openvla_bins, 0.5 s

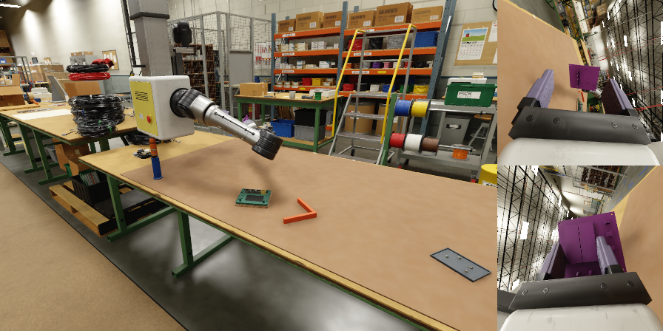R -1 -222 1545, -29 -48 83, 32 77 55, 52. L -127 -295 1712, 94 9 -32, -19 -64 -74, 80. Base. Camera 537, -2 -94 -35

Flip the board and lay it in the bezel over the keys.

93 97 185 163 97 135 115 141 128 124 128 128 128 218 128 128 128
